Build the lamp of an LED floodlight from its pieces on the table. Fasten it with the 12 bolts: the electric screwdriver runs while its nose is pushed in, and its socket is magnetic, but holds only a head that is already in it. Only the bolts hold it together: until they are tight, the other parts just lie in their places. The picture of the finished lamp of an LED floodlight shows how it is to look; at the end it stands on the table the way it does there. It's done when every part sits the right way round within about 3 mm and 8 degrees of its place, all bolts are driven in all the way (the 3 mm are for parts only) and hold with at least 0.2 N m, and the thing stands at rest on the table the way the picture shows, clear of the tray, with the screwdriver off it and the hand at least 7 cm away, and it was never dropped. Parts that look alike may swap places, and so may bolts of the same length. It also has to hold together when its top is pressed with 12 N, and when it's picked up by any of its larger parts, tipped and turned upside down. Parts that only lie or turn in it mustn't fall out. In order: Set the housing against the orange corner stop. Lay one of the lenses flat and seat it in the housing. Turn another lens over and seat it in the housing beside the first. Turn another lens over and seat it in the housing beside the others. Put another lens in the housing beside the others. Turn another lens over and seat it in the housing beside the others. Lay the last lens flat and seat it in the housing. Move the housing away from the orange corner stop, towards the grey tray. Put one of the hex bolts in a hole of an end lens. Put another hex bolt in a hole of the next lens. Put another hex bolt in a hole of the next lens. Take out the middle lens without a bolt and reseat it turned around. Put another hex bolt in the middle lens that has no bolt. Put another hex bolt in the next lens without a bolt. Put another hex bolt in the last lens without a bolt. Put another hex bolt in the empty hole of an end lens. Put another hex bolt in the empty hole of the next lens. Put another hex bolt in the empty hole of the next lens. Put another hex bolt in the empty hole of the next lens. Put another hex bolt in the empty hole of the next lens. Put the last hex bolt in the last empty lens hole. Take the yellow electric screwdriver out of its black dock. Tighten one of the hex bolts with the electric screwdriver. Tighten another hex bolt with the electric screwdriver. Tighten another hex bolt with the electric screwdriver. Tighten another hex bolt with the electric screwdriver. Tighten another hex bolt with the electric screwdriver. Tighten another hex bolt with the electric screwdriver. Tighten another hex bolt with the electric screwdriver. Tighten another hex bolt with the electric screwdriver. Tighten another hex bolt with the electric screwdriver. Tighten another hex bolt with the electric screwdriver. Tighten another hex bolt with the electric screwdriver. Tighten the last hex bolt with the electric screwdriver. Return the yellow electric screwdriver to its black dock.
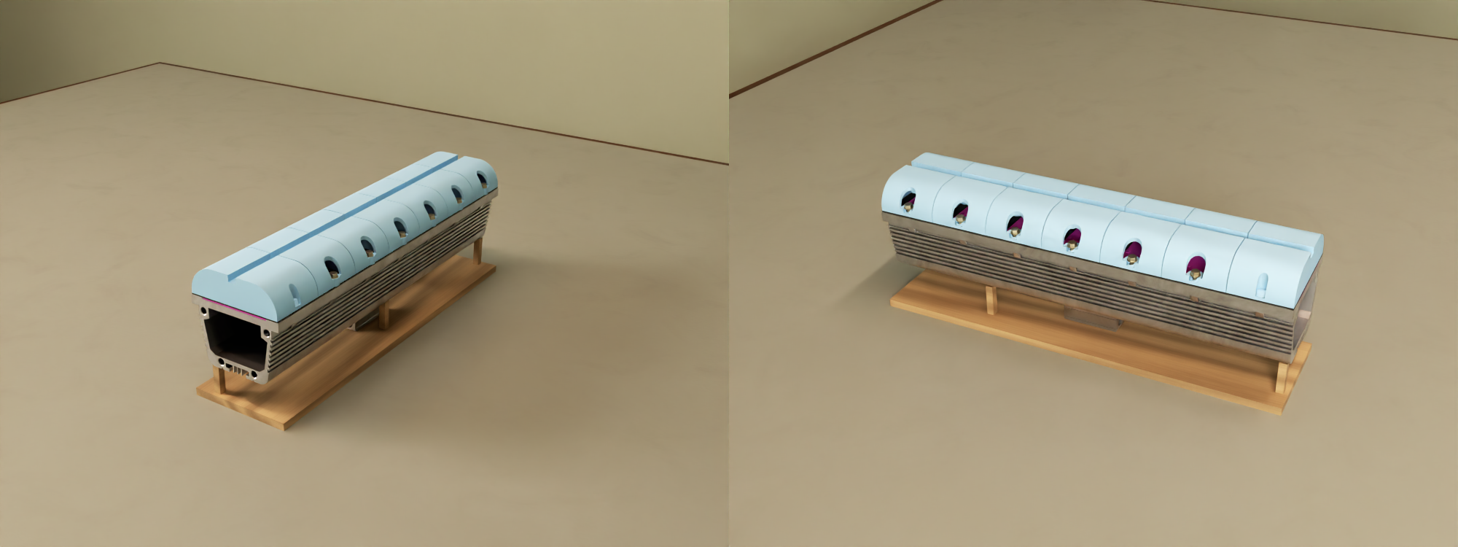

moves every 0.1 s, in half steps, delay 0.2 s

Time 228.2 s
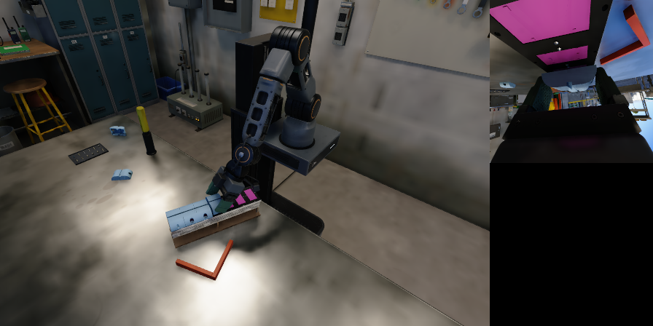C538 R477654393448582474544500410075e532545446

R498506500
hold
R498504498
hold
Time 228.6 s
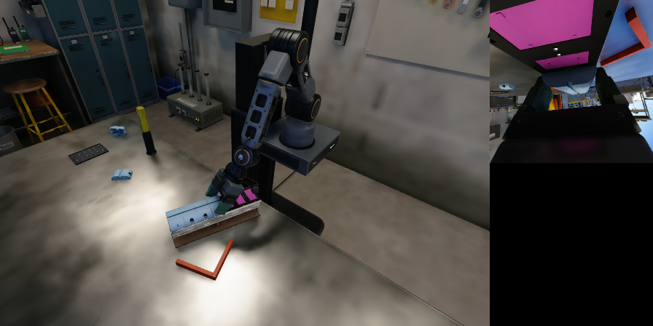C538 R477655393448582474544500410075e531545445

hold
R498504498
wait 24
R498504498500500500520
hold
hold
hold
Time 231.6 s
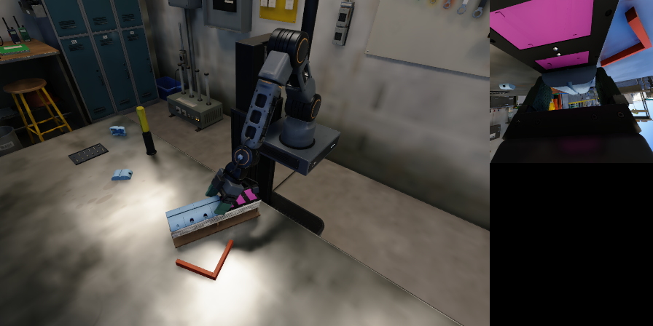C538 R477655393448582475544500410075e531545445

hold
hold
hold
hold
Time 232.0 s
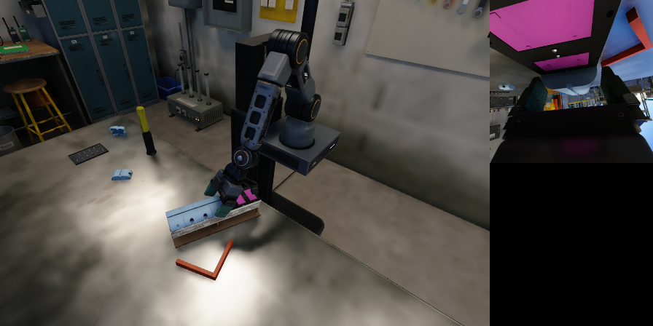C538 R477656392448582475544500410094e531546445

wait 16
R500496500
R502488502
R502476504
R497462506502498498500
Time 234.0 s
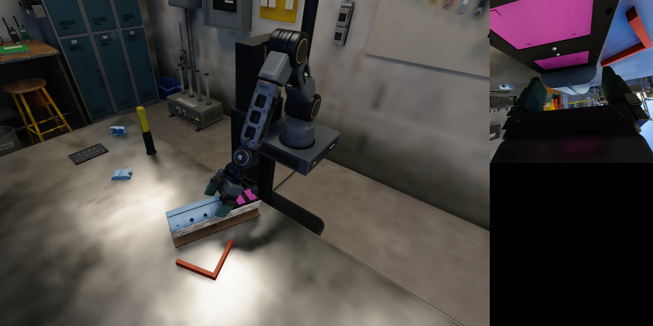C538 R477655393448582475544500410094e532545446

R487458509503498494500
R475468510505498489500
R465480511507496487500
R461484512509494485500
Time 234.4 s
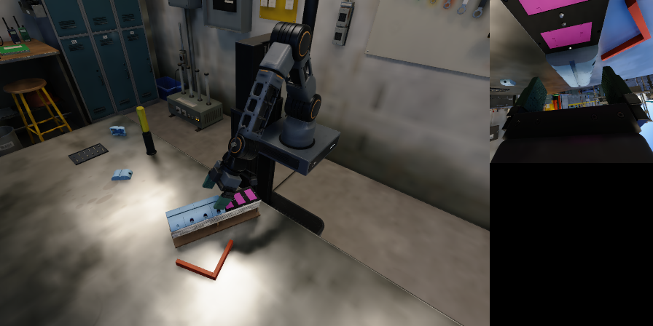C538 R474647395452585476545500411094e533542451

R453488515510494483500
R443494518512492479500
R435504518514490475500
R427514519515490472500
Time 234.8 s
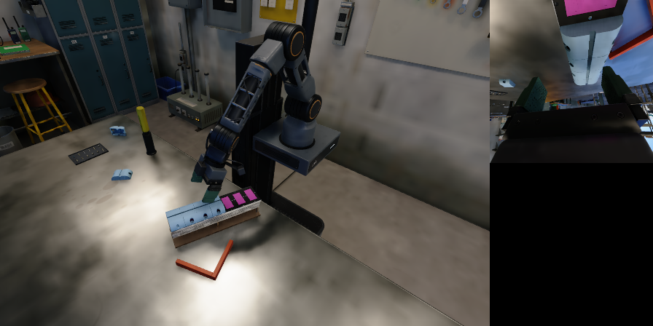C538 R463644398465592481549501413094e527544452

R426524521516490474500
R426532521516490474500
R430538521516492476500
R441544518514494481500
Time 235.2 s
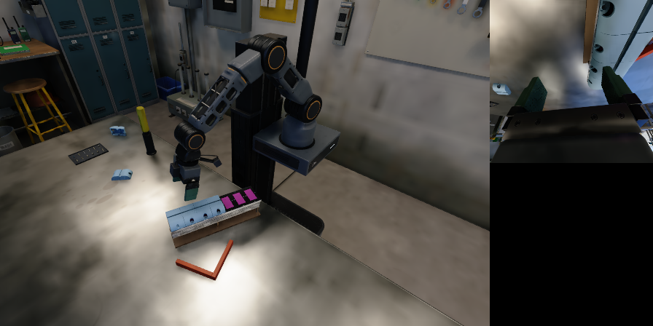C538 R447649403486599491555500417094e512555450

R455542514511494485500
R471528509507496491500
R484514506504498496500
R494506503502500500500
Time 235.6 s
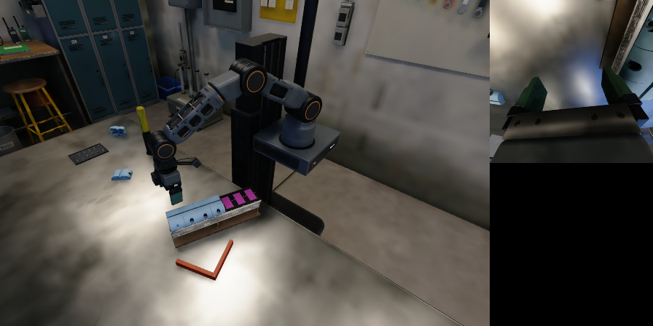C538 R437657406499600499559500419094e501570447

hold
hold
hold
hold
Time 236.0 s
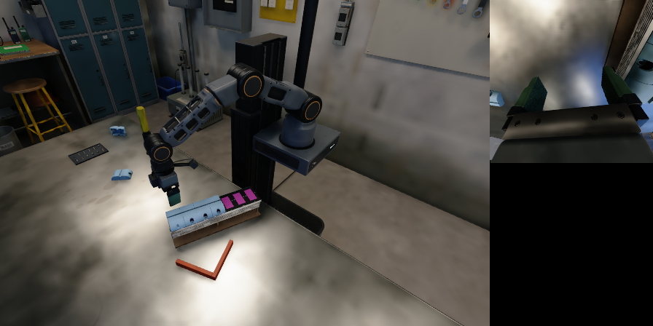C538 R436658406499600500559501419094e501571447

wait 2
B498500500
B490500500
B479500500
R498500502 B467500499
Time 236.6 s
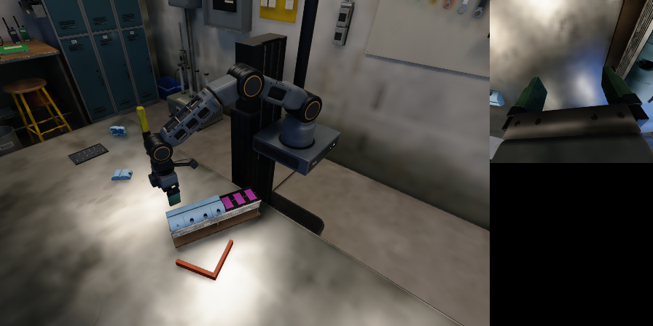C538 R435658407499600500559501419094e499571448

B457500499
R498500502 B449500499
R500500500 B443500500
R500500500 B438500500
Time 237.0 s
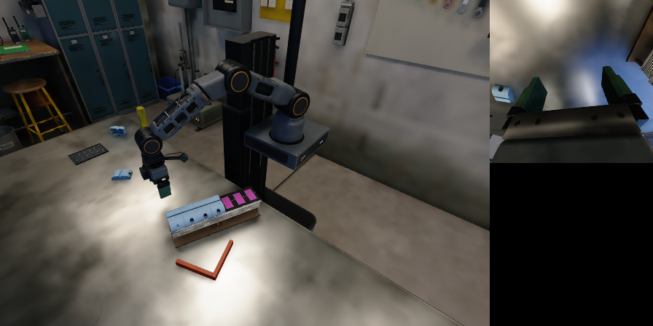C538 R421658419499600500559501419094e486571459

B436500500
B436500500
B439500500
B443500500
